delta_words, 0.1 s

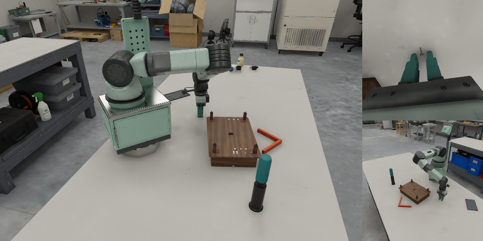R 93 684 1186, 0 100 0, 0 0 100, 20. Camera 697, -1 52 85, 100 2 0

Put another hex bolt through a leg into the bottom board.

R left 1 up 2 tipleft 2
